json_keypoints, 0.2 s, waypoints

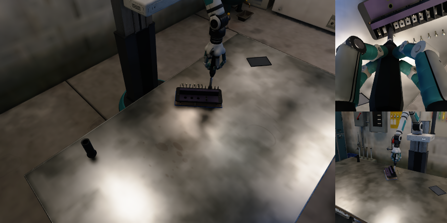R 613 -50 207, 7 -5 -100, -80 59 -8, 26, tips 0 -22 143, 17 -6 144, 9 17 143, -16 17 144, -23 -9 144. Base. Camera 1103 -917 973, -45 47 -76, 73 69 -1
{"arm": {"points": [604.5, -44.5, 326.2, 631.7, -63.7, 208.6, 594.4, -36.4, 204.7], "thumb": [0.0, -21.5, 142.7], "index": [16.6, -5.7, 143.6], "middle": [8.7, 16.8, 143.0], "ring": [-15.9, 16.7, 144.5], "little": [-22.8, -8.9, 144.4]}, "base": [0.0, 0.0, 0.000]}

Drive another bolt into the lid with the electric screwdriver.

{"arm": {"points": [616.1, -61.9, 328.7, 633.5, -69.8, 209.2, 608.1, -51.1, 208.4], "thumb": [-3.0, 1.6, 127.1], "index": [-11.4, 6.4, 121.6], "middle": [-4.1, -10.6, 121.4], "ring": [3.1, -18.3, 112.5], "little": [15.1, 5.2, 112.4]}}
